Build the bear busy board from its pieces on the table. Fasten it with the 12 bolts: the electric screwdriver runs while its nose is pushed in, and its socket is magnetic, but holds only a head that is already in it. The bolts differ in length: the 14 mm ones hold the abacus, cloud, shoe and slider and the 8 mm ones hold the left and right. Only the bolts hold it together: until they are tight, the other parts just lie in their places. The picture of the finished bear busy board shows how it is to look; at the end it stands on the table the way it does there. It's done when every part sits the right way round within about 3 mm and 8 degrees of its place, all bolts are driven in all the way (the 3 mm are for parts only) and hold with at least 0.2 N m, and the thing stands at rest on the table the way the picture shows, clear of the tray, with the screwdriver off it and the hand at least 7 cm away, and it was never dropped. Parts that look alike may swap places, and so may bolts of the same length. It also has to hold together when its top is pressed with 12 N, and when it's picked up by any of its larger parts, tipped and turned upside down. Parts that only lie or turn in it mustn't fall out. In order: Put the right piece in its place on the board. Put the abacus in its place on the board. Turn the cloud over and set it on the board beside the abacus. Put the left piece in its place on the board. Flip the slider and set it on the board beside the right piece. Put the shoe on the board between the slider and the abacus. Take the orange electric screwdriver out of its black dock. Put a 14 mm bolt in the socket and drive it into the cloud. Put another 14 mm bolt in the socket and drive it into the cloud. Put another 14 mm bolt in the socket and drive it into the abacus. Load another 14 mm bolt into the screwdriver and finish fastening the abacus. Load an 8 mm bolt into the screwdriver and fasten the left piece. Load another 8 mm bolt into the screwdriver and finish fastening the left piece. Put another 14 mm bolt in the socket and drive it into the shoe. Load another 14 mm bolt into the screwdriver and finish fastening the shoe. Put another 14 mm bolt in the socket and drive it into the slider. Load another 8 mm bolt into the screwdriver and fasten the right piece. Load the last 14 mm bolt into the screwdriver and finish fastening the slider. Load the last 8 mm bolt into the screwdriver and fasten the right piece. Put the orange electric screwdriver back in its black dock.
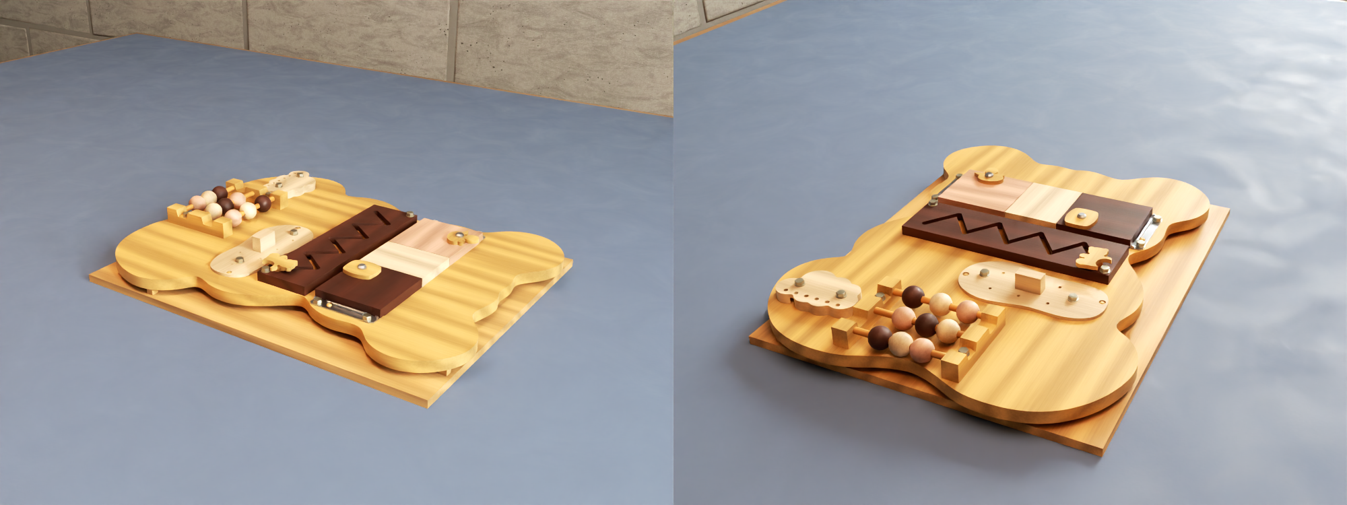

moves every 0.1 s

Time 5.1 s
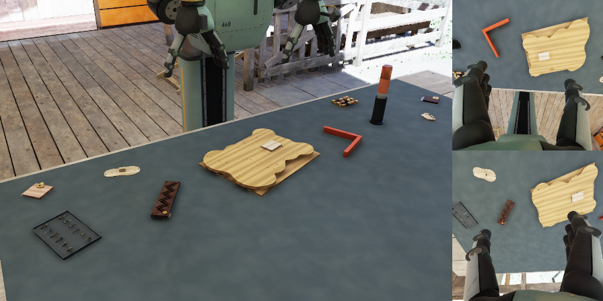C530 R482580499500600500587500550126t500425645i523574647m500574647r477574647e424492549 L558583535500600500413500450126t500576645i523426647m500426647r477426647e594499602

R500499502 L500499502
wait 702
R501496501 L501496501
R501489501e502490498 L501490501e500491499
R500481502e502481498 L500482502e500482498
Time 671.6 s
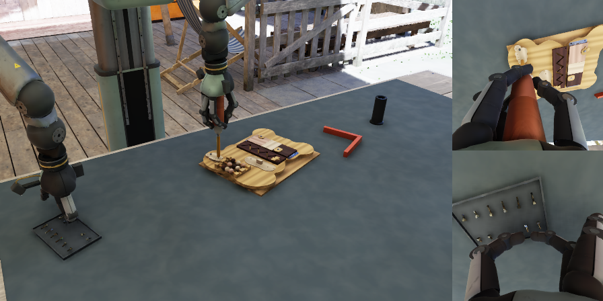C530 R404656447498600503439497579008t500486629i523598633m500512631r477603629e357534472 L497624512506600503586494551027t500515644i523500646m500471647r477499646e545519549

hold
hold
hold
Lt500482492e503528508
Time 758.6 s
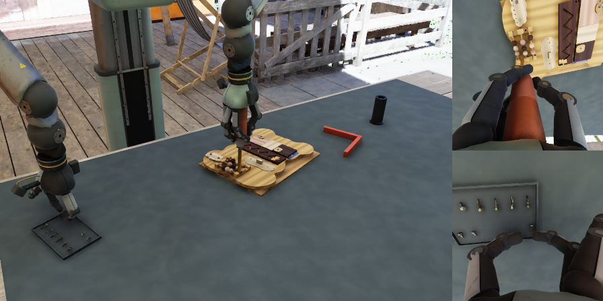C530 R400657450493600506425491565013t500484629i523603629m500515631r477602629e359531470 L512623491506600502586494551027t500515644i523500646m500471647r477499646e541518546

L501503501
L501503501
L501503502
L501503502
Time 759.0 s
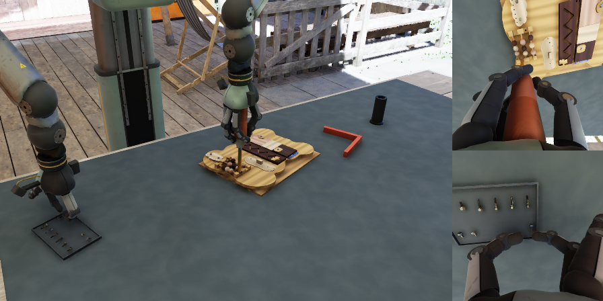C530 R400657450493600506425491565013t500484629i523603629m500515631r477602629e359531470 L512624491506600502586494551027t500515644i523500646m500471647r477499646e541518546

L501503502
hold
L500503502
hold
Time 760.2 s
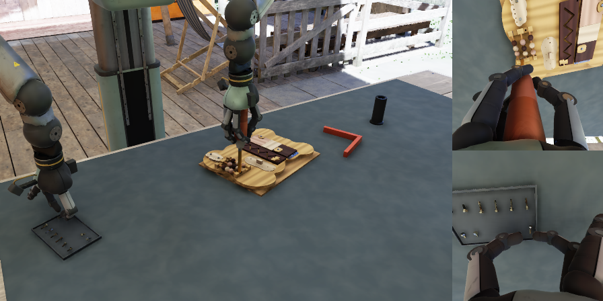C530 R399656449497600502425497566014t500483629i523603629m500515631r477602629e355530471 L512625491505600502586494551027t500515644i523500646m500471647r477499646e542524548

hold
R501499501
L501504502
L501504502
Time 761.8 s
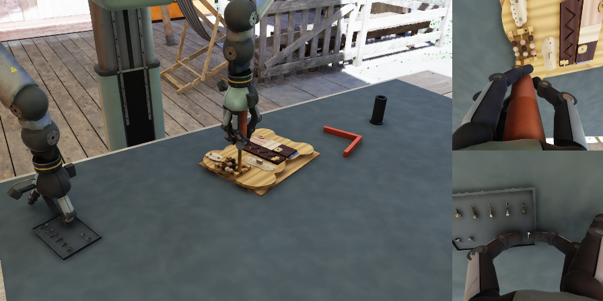C530 R399660450498600501426498567015t500483629i523603629m500516629r477602629e355532472 L512625491506600502586494551027t500515644i523500646m500471647r477499646e542525547

R504501497m500501503
R504501497
R505501497 L501504502
R504502498m500501503
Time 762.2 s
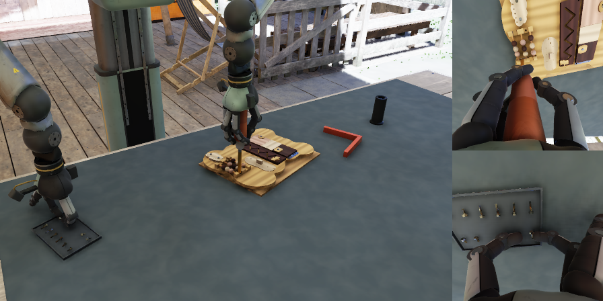C530 R400660448498600501426498567015t500483629i523603629m500516630r477602629e357532471 L512625491506600502586494551027t500515644i523500646m500471647r477499646e542525547

R504501499
R504501499 L501503502
R504501498
R503501498
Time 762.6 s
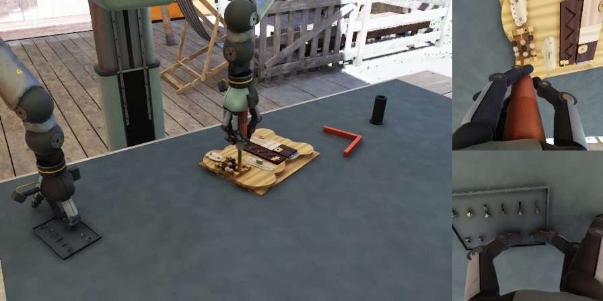C530 R402660447498600501426498567015t500483629i523603629m500516631r477602629e359533471 L512626491506600502586494551027t500515644i523500646m500471647r477499646e542525547

R503501499
L501504502
R501501500
Lr500499500
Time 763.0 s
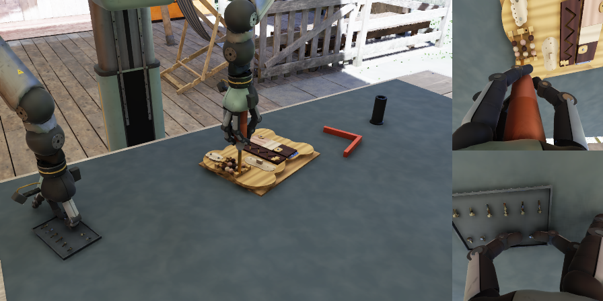C530 R402660446498600501426498567016t500483629i523603629m500516631r477602629e359533471 L512626491506600502585494552027t500515644i523500646m500471647r477499646e542525547

hold
Rm500500501e487522510
hold
hold
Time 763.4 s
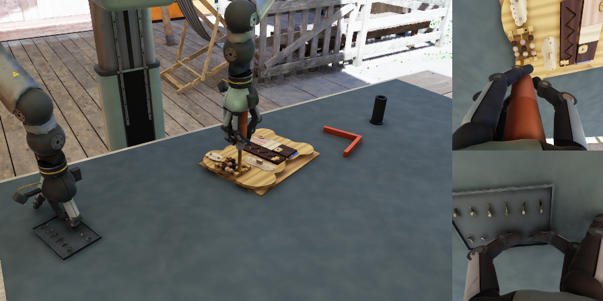C530 R403660446499600501426498567014t500483628i523603629m500515631r477602629e356538473 L512626491506600502586494551027t500515644i523500646m500471647r477499646e542525548

Rm500502501
Rt500499501 L501504502
hold
Rm500502501
hold
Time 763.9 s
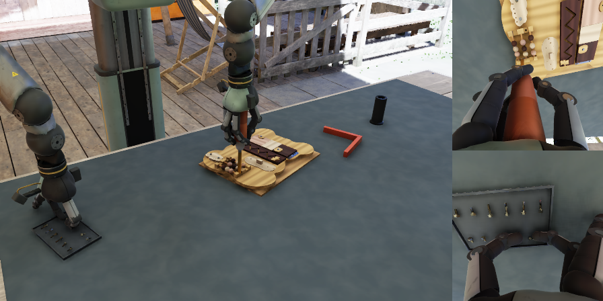C530 R403660446499600501426498567015t500483628i523603629m500515631r477602629e355538473 L512626491506600502586494551027t500515644i523500646m500471647r477499646e542525547

Rt500498501
Rm500502501
R499498501t500502501m500497501
R499492501t500501500i500499501m500498499
R499488502500496500500t500502499i500497502m500497498r500499502
R500488504500488499500t500502499i500496503m500497498r500498502
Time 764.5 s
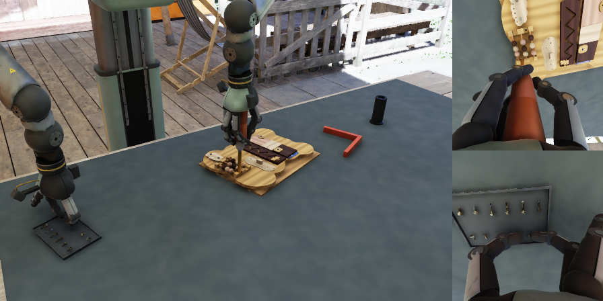C530 R402658446499600501424498565012t500484629i523602630m500513630r477602629e354537473 L512626491506600502586494551027t500515644i523500646m500471647r477499646e542525547

R500499501500500500500i500497503r500496503
Ri500494504r500494505
Ri500494504r500495504
Rt500501500i500496503
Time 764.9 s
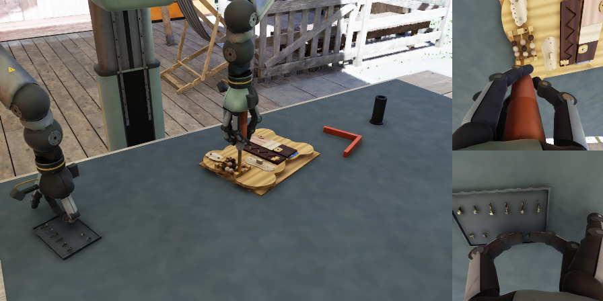C530 R402658446499600501424498565009t500485628i523595635m500512629r477597633e354537473 L512626491506600502586494551027t500515644i523500646m500471647r477499646e542525547

Ri500498502m500499500r500496503
Rt500501500i500499501
R501499501
Ri500505496m500502501r500505497
Ri500510492m500501501r500509493
Ri500509493
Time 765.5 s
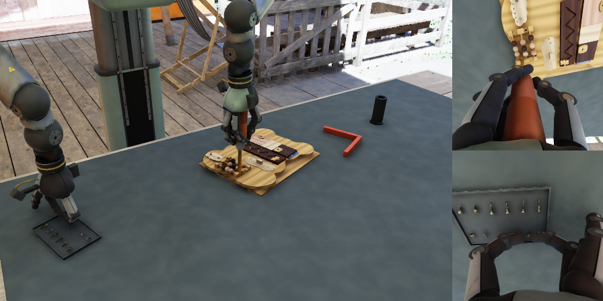C530 R402658446499600501424498565008t500486629i523597633m500512630r477598633e354537473 L512626491506600502586494551027t500515644i523500646m500471647r477499646e542525547

Rm500500501
hold
hold
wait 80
R500498500500503500500
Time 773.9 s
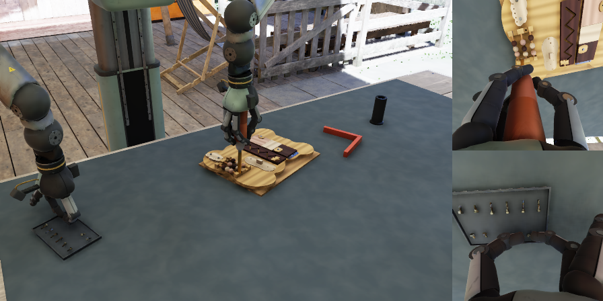C530 R402658446499600501425498566008t500486628i523603629m500512631r477602629e354537473 L512626491506600502586494551027t500515644i523500646m500471647r477499646e542525547

R500497498499512500500
R501496496499523500500
R502495495500534500500
R502494493500542500500
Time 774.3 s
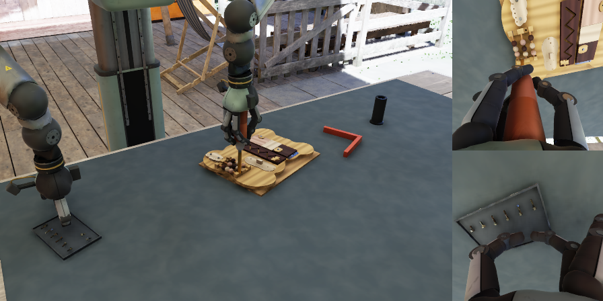C530 R403656444499600501456499590008t500486628i523603629m500512631r477602629e353538474 L512626491506600502586494551027t500515644i523500646m500471647r477499646e542525547

R501493492499546500500
R500494492499546501500
R500494492500546500500
R501493492500546500500
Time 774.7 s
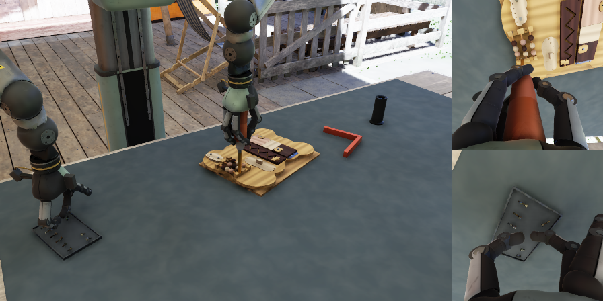C530 R402654440500600501525499597008t500486628i523603629m500512631r477602629e353540475 L512626491506600502586494551027t500515644i523500646m500471647r477499646e542525547

R502493491499547500500e504502499
R503494491499546500500
R503493491500546500500
R503494491500546500500
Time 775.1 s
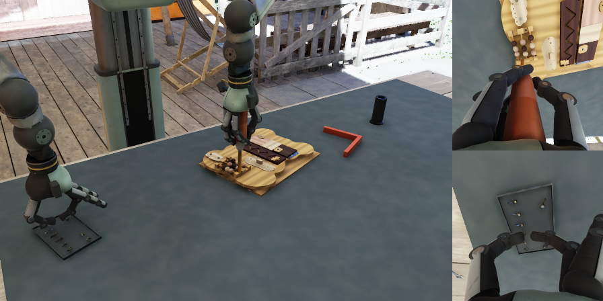C530 R403651436500600500581500558008t500486628i523603629m500512631r477602629e353541475 L512626491506600502586494551027t500515644i523500646m500471647r477499646e542525547

R502493490500547499500
R501494491500546499500
R500494491500545500500
R501496492500542500500
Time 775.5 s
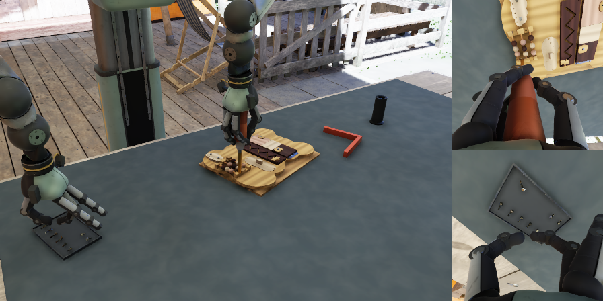C530 R404649431501600500600499492008t500486628i523603629m500512631r477602629e354544476 L512626491506600502586494551027t500515644i523500646m500471647r477499646e542525547

R502503495500530500500
R501511497500517500500
R500517500500508500500
R500517501500503500500
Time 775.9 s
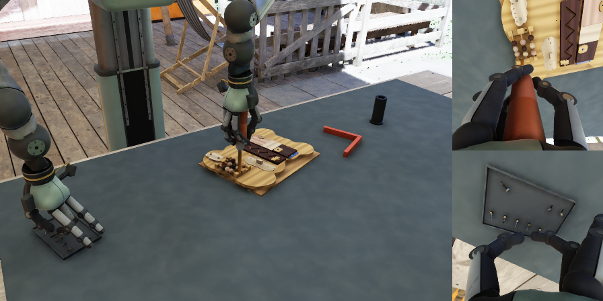C530 R404655430501600500595499469008t500486628i523603629m500512631r477602629e357547476 L512626491506600502586494551027t500515644i523500646m500471647r477499646e542525547

R500511502
hold
hold
hold
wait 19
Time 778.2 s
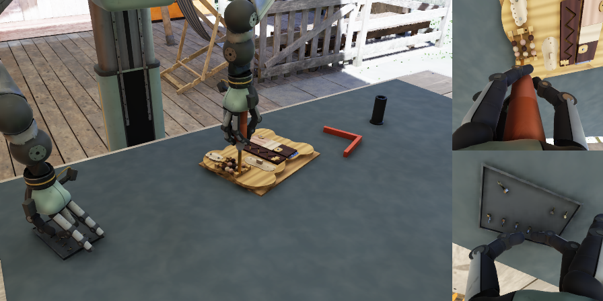C530 R404657430501600500595499469008t500486628i523603629m500512631r477602629e358549476 L512626491506600502586494551027t500515644i523500646m500471647r477499646e542525547

hold
hold
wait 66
R500500501
R501504501499501500500
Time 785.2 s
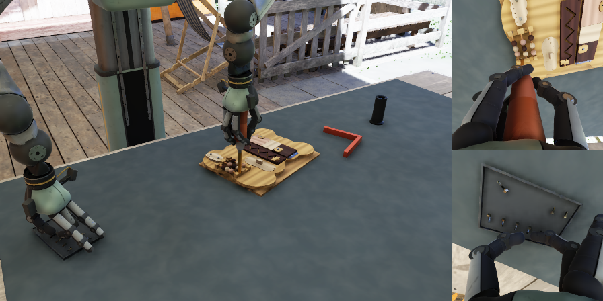C530 R404657430501600500595499469008t500486628i523603629m500512631r477602629e358549476 L512626491506600502586494551027t500515644i523500646m500471647r477499646e542525547

R501509501499502501500
R501511501
R500511501
R499509502
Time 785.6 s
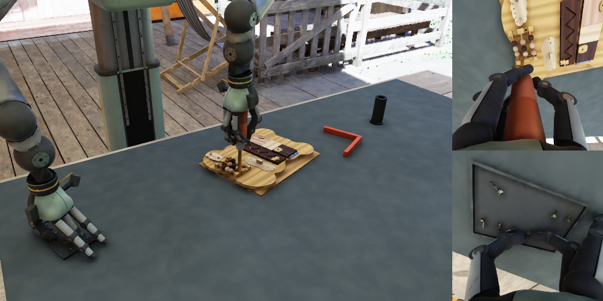C530 R404661430501600499594499467007t500486628i523603629m500511629r477602629e360551477 L512626491506600502586494551027t500515644i523500646m500471647r477499646e542525547

R499509502t500500501
R499505502t500500502m500501502
R499506502
Rt500499503m500502503 L501505501
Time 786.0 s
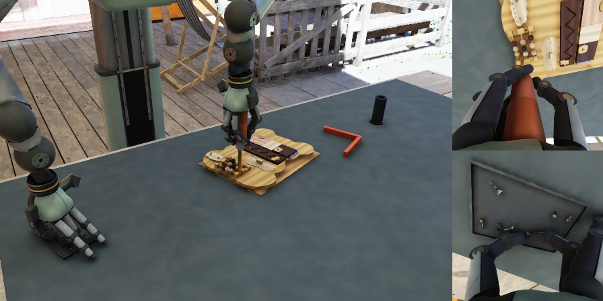C530 R404661430501600499594499467006t500487627i523603629m500511629r477602629e361551477 L512626491506600502586494551027t500515644i523500646m500471647r477499646e542525547

Rt500499504
Rt500498504m500502504 L500504502
hold
Rt500498504 L501504501
Rt500497505m500503504
hold
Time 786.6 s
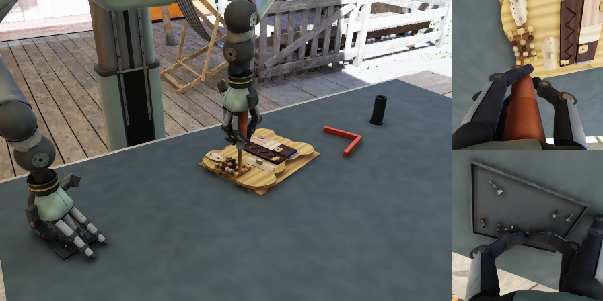C530 R404661430500600499594499467006t500487628i523603629m500511630r477602629e361551477 L512626491506600502586494551027t500515644i523500646m500471647r477499646e542526547

Rm500504504
Rm500504504
R499506502t500496505
hold
Rm500504504
Rt500495505m500505504
hold
hold
Rt500494505
Rm500506504
hold
hold
Rt500493505
R499506502m500507504
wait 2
Rt500493505
hold
Rm500507504
R498507503
Rt500493505
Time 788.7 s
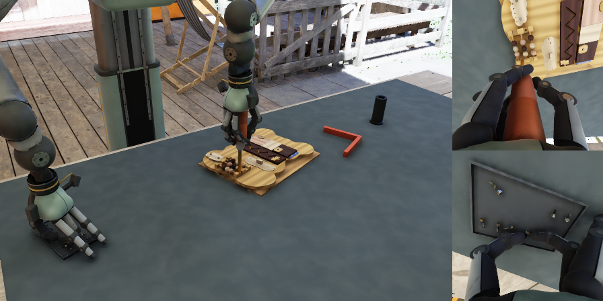C530 R404660430501600499594499467009t500486629i523603629m500513631r477602629e361551477 L512626491506600502586494551027t500515644i523500646m500471647r477499646e542525547

hold
hold
hold
hold
Rt500492505
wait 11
Rt500493506
hold
hold
hold
hold
hold
hold
hold
hold
Rt500493505m500505504
hold
R498506503
hold
R498507503
hold
Rt500493504
hold
hold
Rm500505504
R498507503
Rt500494504
Rm500505504
hold
Rt500495504
hold
hold
hold
Rt500496503
hold
hold
hold
hold
Rt500497503
hold
hold
hold
hold
hold
hold
Rt500498502
hold
hold
hold
hold
Rm500504504
Rt500499502
hold
hold
hold
hold
hold
hold
hold
hold
Rm500503504
hold
Rt500499502
hold
hold
hold
hold
Rt500500501
hold
hold
Rm500502503
hold
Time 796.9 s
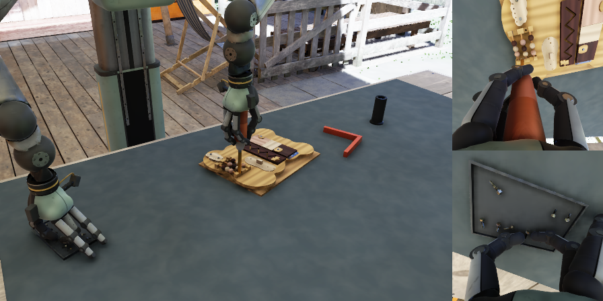C530 R404660430501600499594499467009t500486629i523603629m500513631r477602629e360551477 L512626491506600502586494551027t500515644i523500646m500471647r477499646e542525547

Re507554532
hold
hold
hold
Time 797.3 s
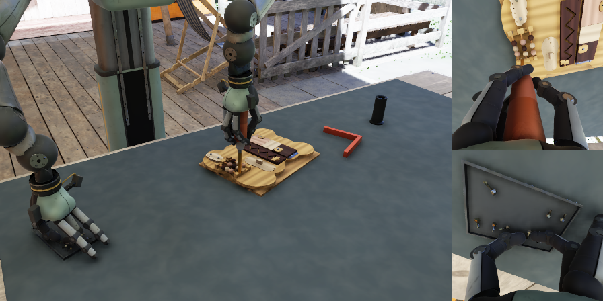C530 R405660429501600499594498467007t500487628i523603629m500513630r477602629e362563484 L512626491506600502586494551027t500515644i523500646m500471647r477499646e542525547

R492507505
hold
Rt500498502m500502504
hold
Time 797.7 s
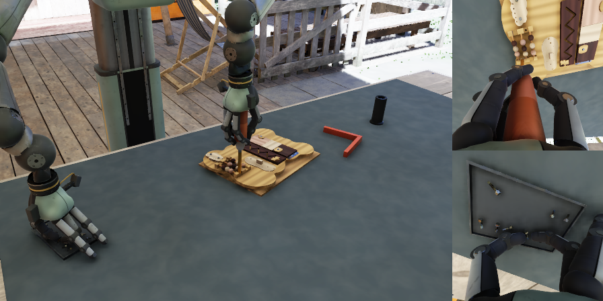C530 R405660430501600499594499467007t500488628i523603629m500513630r477602629e361564485 L512626491506600502586494551027t500515644i523500646m500471647r477499646e542525547

hold
Rt500497502
Rm500501504
hold
hold
Rt500497502
hold
Rt500496502
hold
hold
hold
hold
hold
Rt500497503
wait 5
Rt500498503
hold
hold
hold
hold
Rt500497502
hold
hold
Rm500501503
hold
R496510503t500496502m500502503
hold
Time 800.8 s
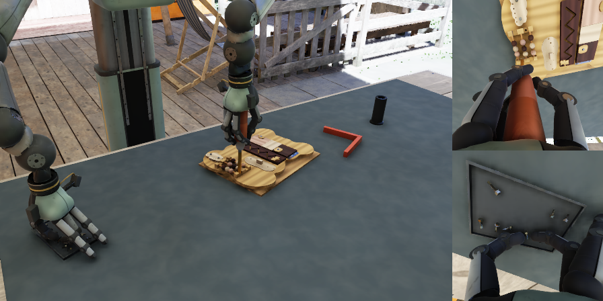C530 R405660429501600499594499467008t500486628i523603629m500512630r477602629e361564485 L512626491506600502586494551027t500515644i523500646m500471647r477499646e542525547

R496508504t500495503m500503504
Rm500503504
hold
R496506503m500504504
R496503503
